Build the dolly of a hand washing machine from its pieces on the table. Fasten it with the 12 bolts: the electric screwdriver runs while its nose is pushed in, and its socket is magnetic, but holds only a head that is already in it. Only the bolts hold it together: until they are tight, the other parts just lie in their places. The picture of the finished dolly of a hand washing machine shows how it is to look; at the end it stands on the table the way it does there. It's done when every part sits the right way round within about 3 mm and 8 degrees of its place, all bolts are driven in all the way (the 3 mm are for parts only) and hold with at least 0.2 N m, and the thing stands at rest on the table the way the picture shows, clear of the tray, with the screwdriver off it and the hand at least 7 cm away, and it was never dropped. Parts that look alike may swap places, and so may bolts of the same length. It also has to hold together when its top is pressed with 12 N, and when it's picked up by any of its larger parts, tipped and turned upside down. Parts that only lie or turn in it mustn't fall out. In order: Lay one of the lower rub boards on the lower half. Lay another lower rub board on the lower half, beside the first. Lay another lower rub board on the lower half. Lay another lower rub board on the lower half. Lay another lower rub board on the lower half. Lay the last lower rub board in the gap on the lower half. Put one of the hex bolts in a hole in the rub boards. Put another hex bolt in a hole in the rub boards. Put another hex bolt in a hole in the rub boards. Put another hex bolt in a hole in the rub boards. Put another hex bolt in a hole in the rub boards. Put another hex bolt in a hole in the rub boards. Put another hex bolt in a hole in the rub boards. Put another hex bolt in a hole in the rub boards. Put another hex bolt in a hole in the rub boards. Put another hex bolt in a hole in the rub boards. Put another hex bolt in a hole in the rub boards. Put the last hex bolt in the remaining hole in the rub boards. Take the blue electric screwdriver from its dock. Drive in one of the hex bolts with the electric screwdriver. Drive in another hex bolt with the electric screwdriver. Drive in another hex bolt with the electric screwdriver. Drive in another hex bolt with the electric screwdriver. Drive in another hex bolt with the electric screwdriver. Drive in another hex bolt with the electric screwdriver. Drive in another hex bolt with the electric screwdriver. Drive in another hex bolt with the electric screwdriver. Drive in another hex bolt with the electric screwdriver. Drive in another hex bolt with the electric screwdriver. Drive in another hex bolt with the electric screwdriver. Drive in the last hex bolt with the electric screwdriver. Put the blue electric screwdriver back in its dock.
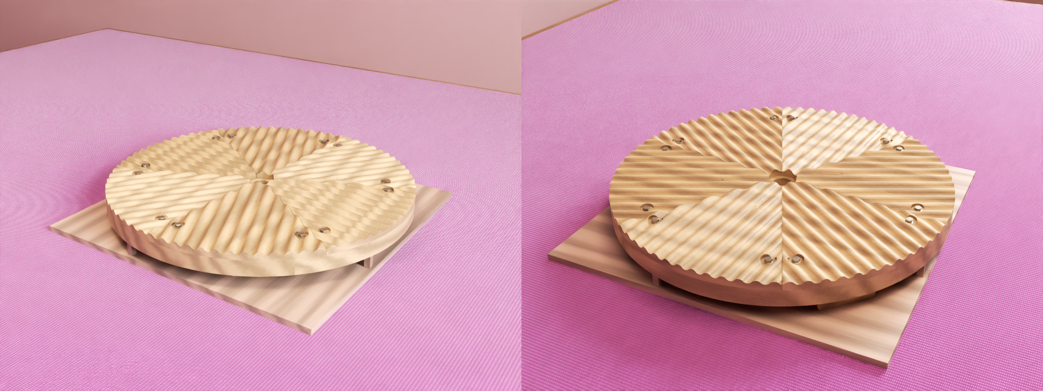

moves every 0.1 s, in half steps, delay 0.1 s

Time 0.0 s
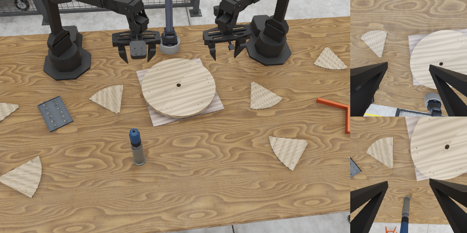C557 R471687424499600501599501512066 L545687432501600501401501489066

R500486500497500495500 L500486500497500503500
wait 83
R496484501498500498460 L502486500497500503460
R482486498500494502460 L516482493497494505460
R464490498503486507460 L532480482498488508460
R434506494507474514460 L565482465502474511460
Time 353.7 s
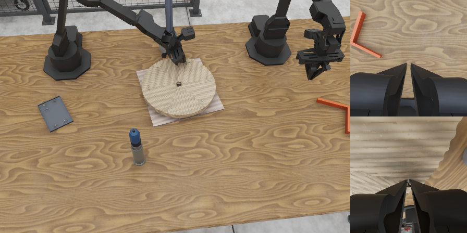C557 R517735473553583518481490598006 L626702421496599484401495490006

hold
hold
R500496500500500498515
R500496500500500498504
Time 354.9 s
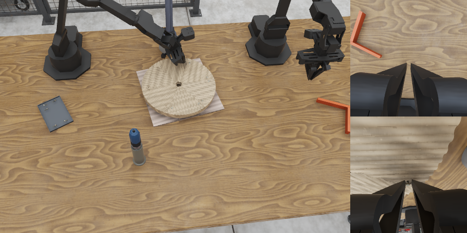C557 R516735473552583519481490598010 L626702421496599484401495490006

R465418444486500497500
R440430418481500502500
R417448399476500509500
R405460388473500513500
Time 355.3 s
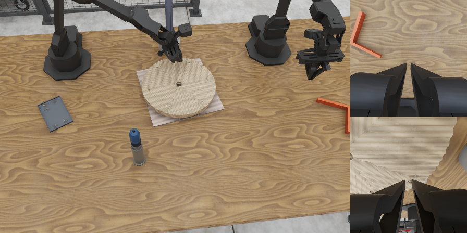C557 R509728464550586514480496598010 L626702421496599484401495490006

R397466386472500515500
R392470391474498515500
R389472395474498517500
R384476402475498519500
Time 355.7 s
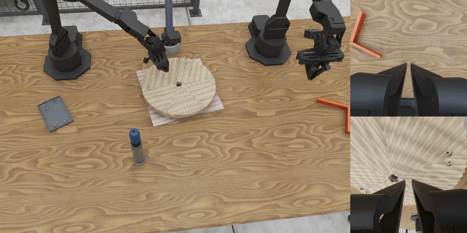C557 R495726449542591503480506598010 L626702421496599484401495490006

R379482407475498519500
R373486414477498522500
R370488417479498522500
R369490425480498524500
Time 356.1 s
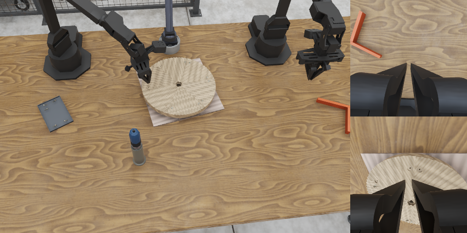C557 R476726433530595492477515596010 L626702421496599484401495490006

R365492431480498526500
R360494438482498527500
R357496441484498529500
R352500448486496530500
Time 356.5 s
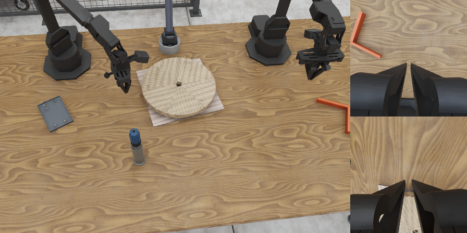C557 R455728422514598484473520594010 L626702421496599484401495490006

R350506456487496530500
R347508468489496532500
R347510478491498533500
R347512488491498533500
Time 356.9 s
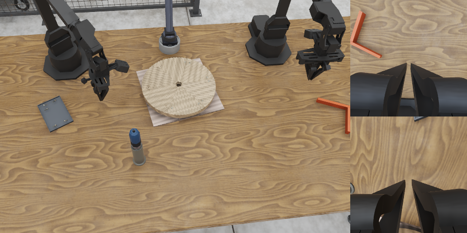C557 R428731414495597478467519592010 L626702421496599484401495490006

R347512496493496533500
R350516503494496536500
R355522508496494536500
R362530516500496537500
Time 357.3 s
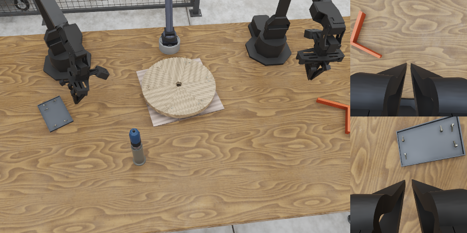C557 R407734414479595476463515592010 L626702421496599484401495490006

R367534521503496535500
R389532521504496529500
R416528519504496521500
R448520512
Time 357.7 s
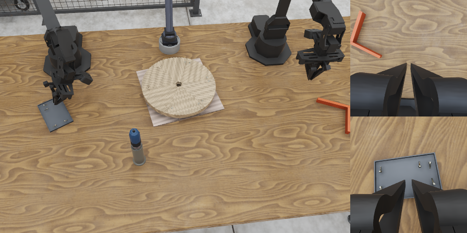C557 R383740417459589478459504591010 L626702421496599484401495490006

R474510505501498506500
hold
hold
hold
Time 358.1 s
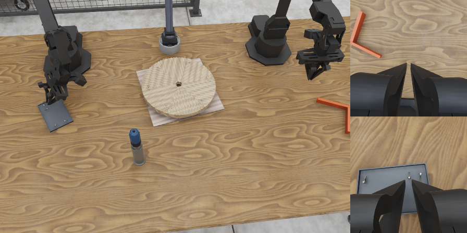C557 R379742419456587478458501591010 L626702421496599484401495490006

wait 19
R495502497500496502500
R491506494499494504500
R484514490499492504500
R476520487499492504500
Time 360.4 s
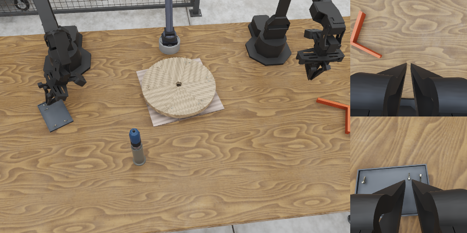C557 R378743418455587477456501590010 L626702421496599484401495490006

R476522487500492502500
R482520490
R489518494
R495514497
